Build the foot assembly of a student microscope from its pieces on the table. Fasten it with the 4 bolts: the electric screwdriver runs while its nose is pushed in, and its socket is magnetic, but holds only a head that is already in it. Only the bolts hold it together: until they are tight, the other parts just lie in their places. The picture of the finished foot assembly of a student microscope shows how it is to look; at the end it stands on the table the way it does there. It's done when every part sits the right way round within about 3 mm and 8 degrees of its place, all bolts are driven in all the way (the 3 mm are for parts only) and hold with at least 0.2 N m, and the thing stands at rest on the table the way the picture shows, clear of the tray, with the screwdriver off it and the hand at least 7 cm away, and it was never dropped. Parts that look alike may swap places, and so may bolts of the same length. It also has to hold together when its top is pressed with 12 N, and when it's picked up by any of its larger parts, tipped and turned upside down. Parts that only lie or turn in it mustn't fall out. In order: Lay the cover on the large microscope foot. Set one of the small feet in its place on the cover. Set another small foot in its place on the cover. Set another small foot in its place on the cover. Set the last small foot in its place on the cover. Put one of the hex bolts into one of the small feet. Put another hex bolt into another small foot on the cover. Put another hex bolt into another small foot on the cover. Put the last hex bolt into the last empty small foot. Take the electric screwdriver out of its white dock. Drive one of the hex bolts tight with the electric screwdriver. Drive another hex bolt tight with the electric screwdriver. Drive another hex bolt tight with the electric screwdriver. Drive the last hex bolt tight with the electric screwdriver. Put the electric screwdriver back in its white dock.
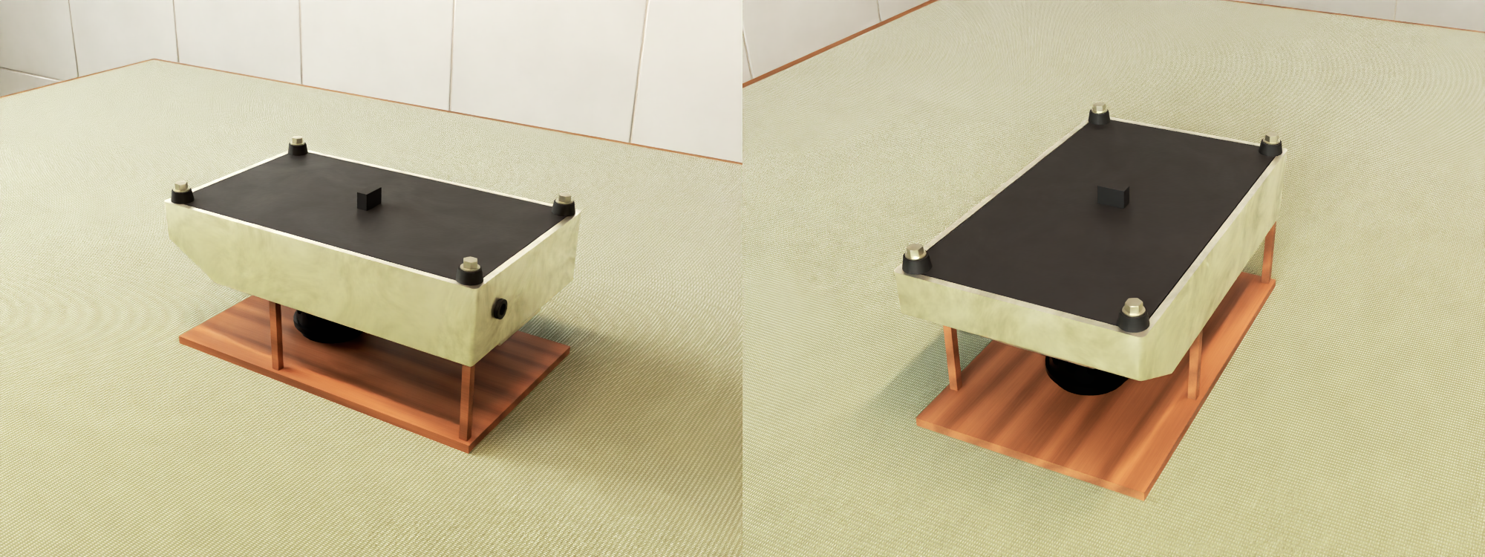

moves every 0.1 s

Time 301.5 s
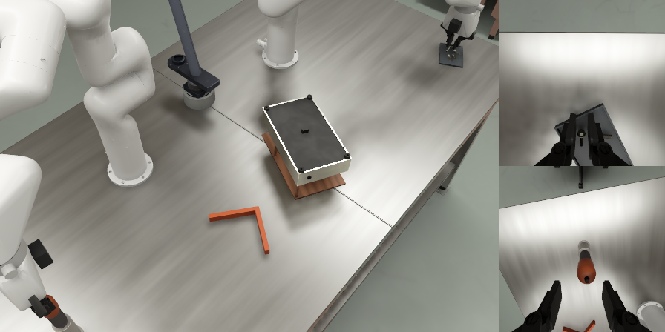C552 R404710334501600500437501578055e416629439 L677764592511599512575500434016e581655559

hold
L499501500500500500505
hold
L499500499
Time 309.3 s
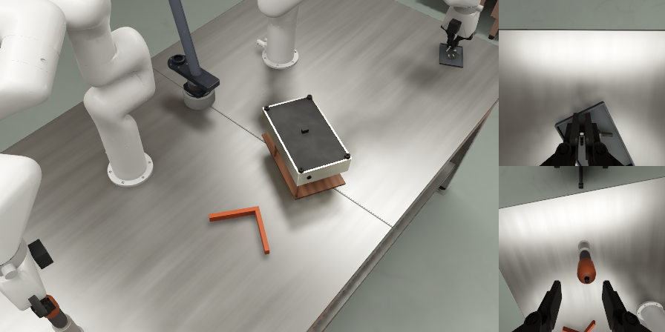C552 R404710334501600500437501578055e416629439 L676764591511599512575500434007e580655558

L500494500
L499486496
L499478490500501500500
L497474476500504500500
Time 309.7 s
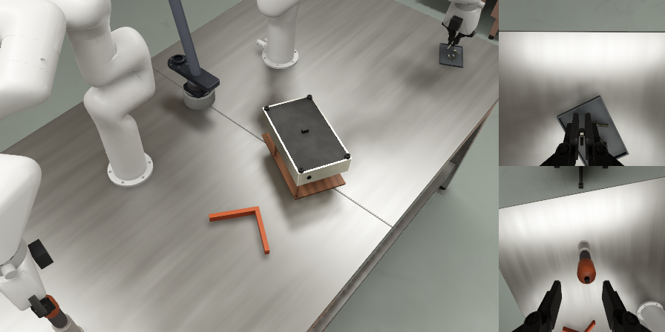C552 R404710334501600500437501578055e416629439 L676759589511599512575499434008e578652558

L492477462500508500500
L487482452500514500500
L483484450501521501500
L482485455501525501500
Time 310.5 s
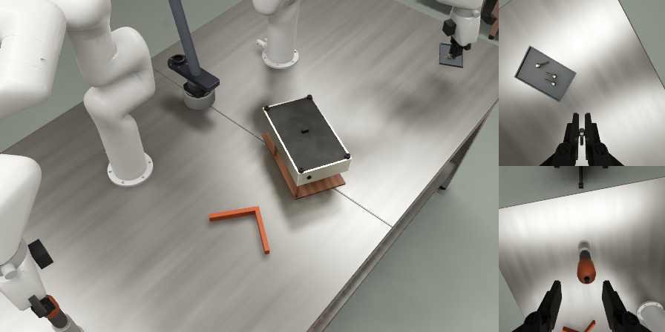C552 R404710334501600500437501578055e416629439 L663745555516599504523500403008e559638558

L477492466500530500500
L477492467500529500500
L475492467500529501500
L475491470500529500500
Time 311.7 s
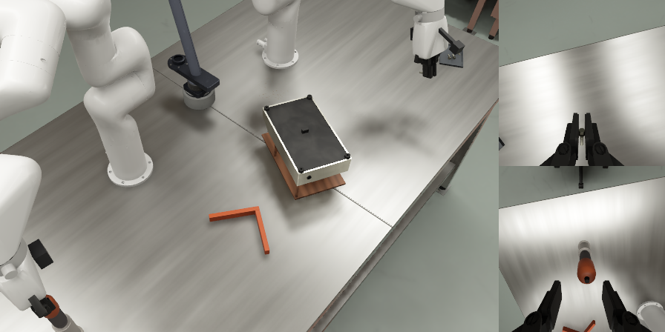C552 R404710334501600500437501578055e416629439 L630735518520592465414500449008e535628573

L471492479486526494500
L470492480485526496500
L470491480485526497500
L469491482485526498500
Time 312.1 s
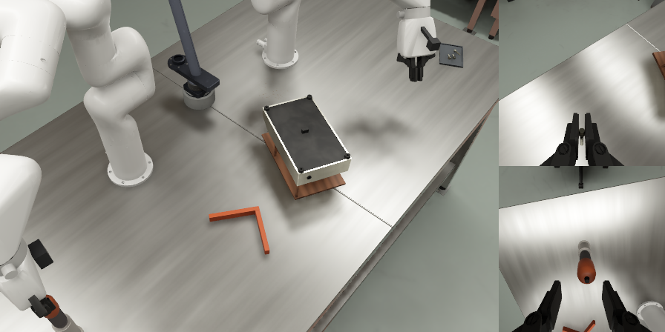C552 R404710334501600500437501578055e416629439 L617732510510581442401500483008e530628578

L467491483485526499500
L466491484484526501500
L466491485484527503500
L465492487485527505500
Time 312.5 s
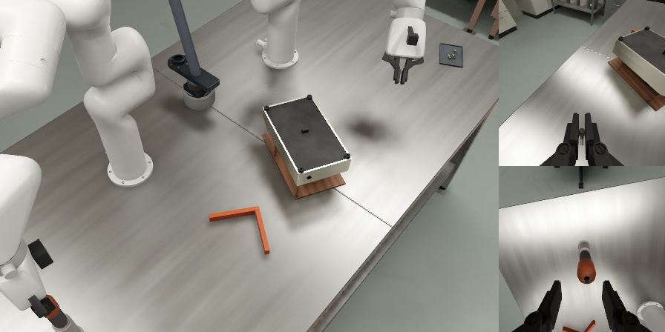C552 R404710334501600500437500578055e416629439 L603728502485566426402501520008e531628579

L464493489486527506500
L465493490486527507500
L466494492486527508500
L465494494487527510500
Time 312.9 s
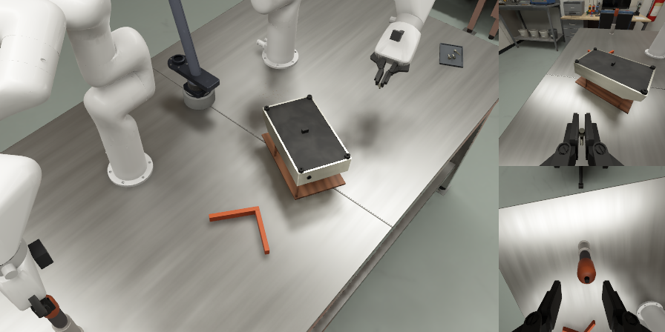C552 R404710334500600500437500578055e416629439 L588725498452548427417501555008e539629571

L464494496489526511500
L461494496489527513500
L459494497490526515500
L455495498491525516500
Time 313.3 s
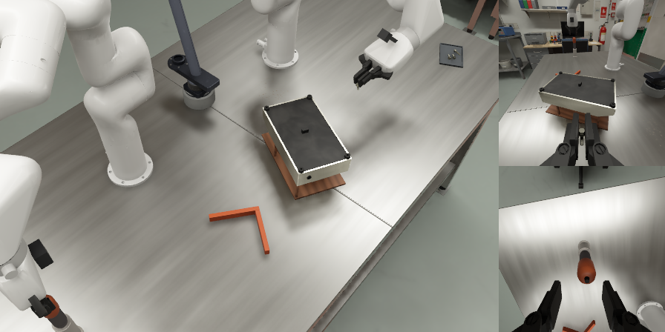C552 R404710334500600500437500578055e416629439 L572722496422527444442500581008e549633560

L451495500491523517500e517516471
L449497503493520516500
L450499505496515513500
L458505506498510508500
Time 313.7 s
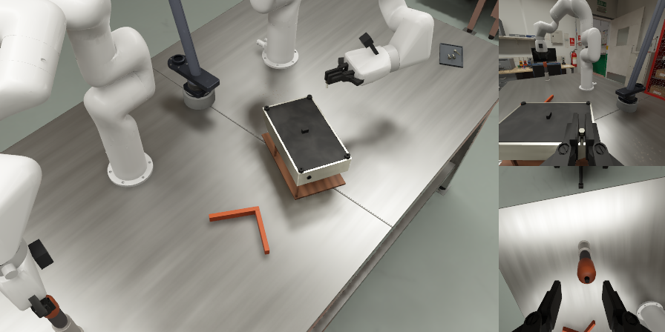C552 R404710334500600500437500578055e416629439 L551720496406504466466500594008e553638551

L472512505499505504500
L485514503
L494511501
L500507500500501500500
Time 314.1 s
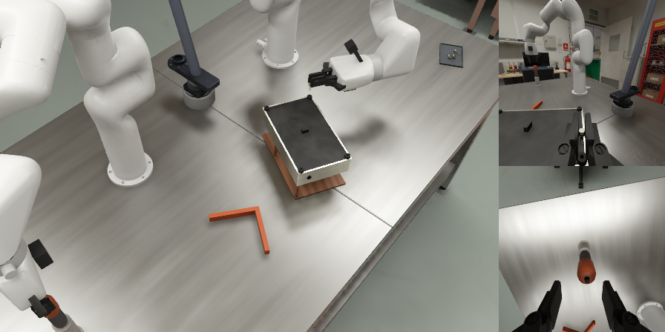C552 R404710334501600500437501578055e416629439 L544724497404500470470500596008e554639548

hold
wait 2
L500500500
hold
hold
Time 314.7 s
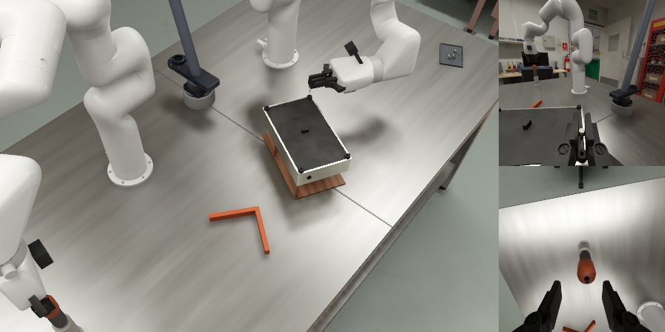C552 R404710334501600500437501578055e416629439 L544725497404499471471500596007e554640547

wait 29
L500503500
L501505500
L501506500
L501505500
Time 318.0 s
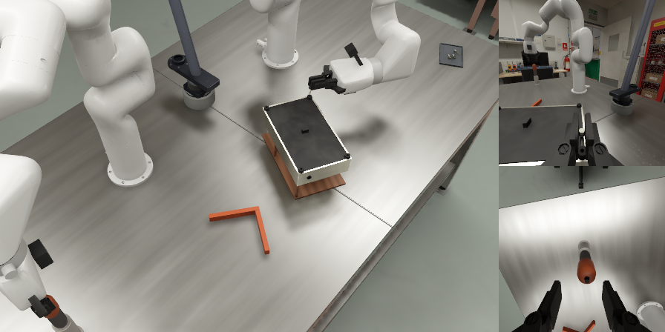C552 R404710334501600500437501578055e416629439 L544727497404499471471500596007e555641546

L500505501
L501505500
L501504500
L500503500
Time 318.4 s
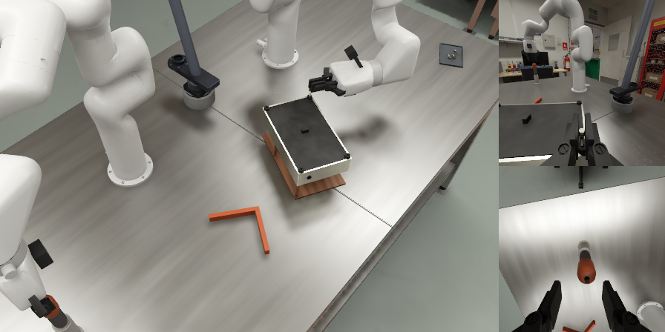C552 R404710334501600500437501578055e416629439 L544729497404499471471500596008e556642545

L500502500
L499502500
L499502500
L500503500
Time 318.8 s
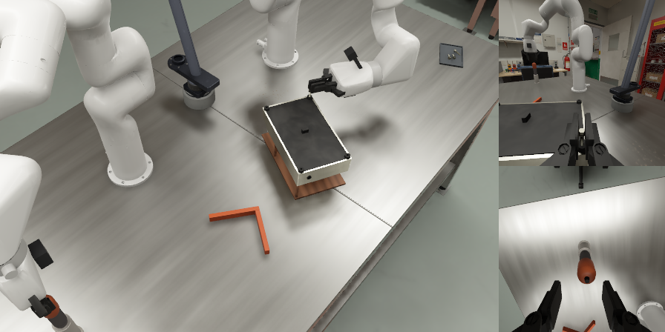C552 R404710334501600500437501578055e416629439 L544730498404500471471500596007e557642545

L500503500
L500502500
L500502499
L500502499
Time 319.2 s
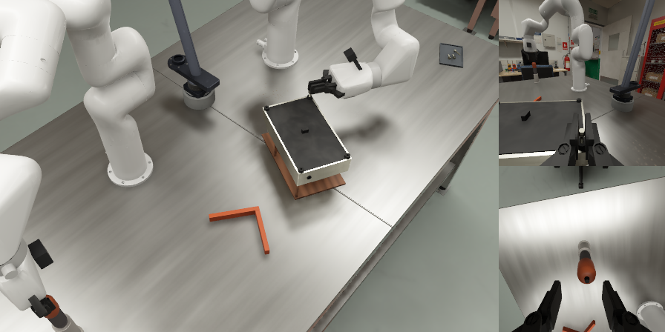C552 R404710334501600500437501578055e416629439 L544731497404499471471500596007e557643544

L500502499
L500502500
L500503500
L500503500
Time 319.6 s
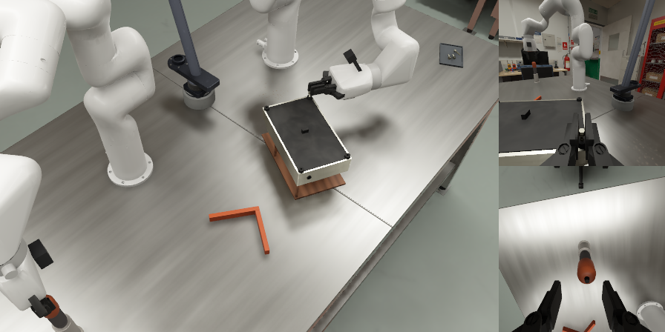C552 R404710334501600500437501578055e416629439 L544732497404499471471500596007e558643544

L500503500
L500503500
L500503500
L500504500
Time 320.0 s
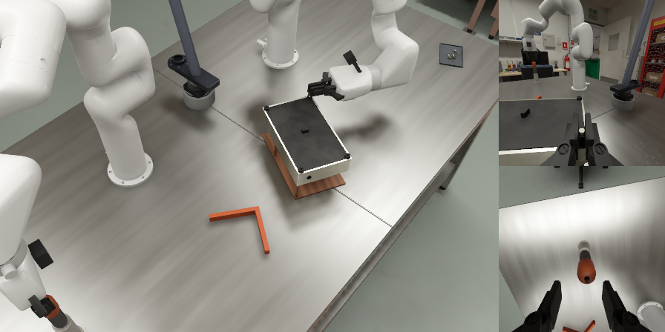C552 R404710334501600500437501578055e416629439 L544733497404499471471500596008e558644543

L500506501
L500507501
L500500500
hold
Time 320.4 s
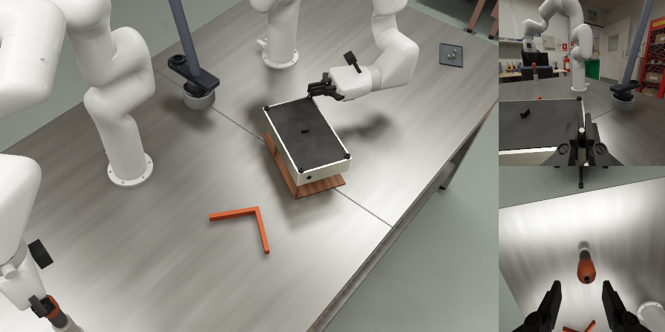C552 R404710334501600500437501578055e416629439 L544733497404498471471500596008e559644543

hold
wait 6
L500500500500500500514
L500500500500500500512
hold
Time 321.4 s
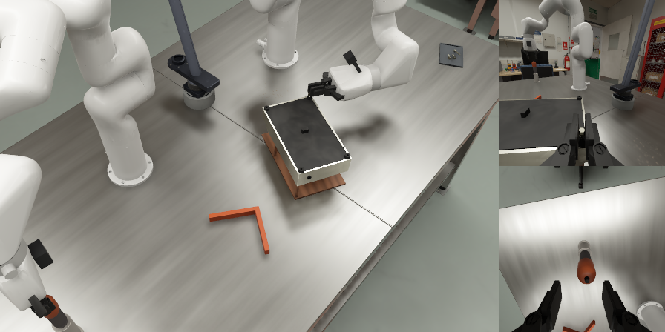C552 R404710334501600500437501578055e416629439 L544733497404499471471500596009e558644543

hold
hold
hold
hold
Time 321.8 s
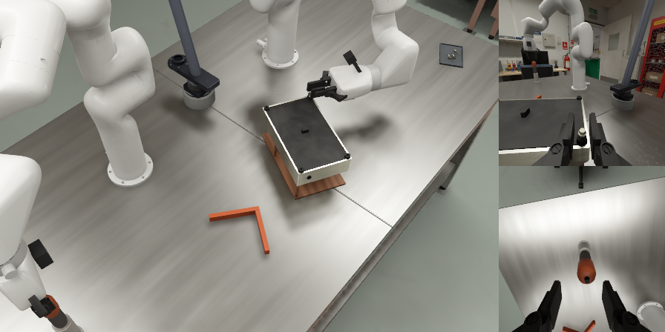C552 R404710334501600500437501578055e416629439 L544733497404499471471500596020e558644543

hold
hold
hold
hold
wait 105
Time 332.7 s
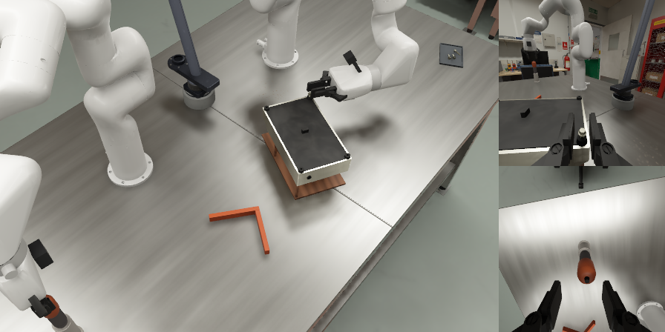C552 R404710334501600500437501578055e416629439 L544733497404499471471500596020e558644543

L501498500
L502495501
L508490503500500499500
L516484506500499499504
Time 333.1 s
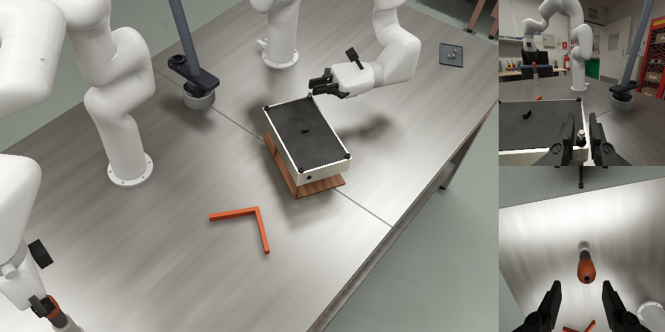C552 R404710334501600500437501578055e416629439 L546730498404500471471500596020e558643545

L528485512501498498500
L539492519502496496508
L545500525503493492500
L546503527504491489505
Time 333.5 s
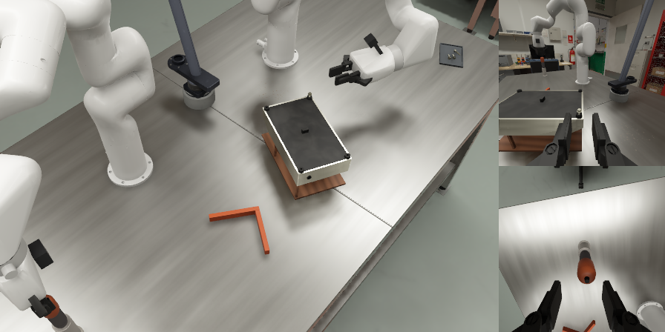C552 R404710334501600500437501578055e416629439 L563727507407510464463500593029e559641550

L546505528506489487500
L547508528507486485504
L549510528509484483500
L547510526510485484504e490491513
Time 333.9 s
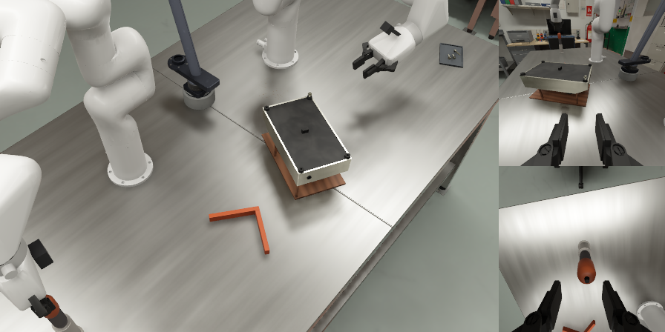C552 R404710334501600500437501578055e416629439 L583731518421533449445500584039e558637558

L548510526511485484500
L548510527512485485500
L549509528513485486500
L550509529514485486500
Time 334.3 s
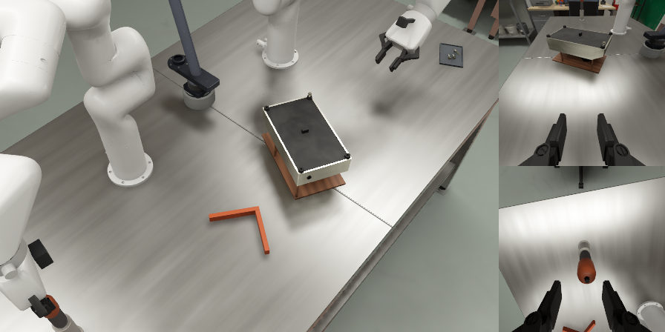C552 R404710334501600500437501578055e416629439 L603735530443557441428499570042e555635563

L550509529515484486500
L549510530516484487505
L549510530516484489500
L549510528516485490500
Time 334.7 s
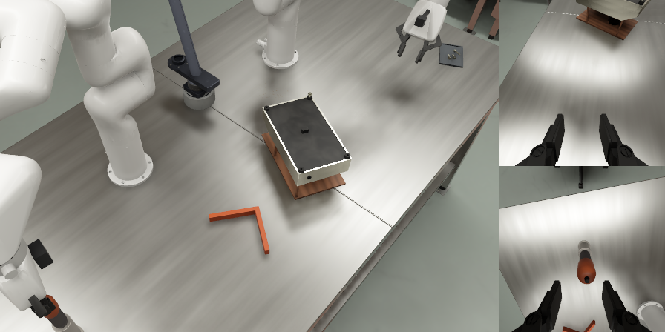C552 R404710334501600500437501578055e416629439 L624739543467578446414499551047e554634565

L550510528517485490496
L548511528518485491500e508506488
L547513529519484492500
L546513527518485493507
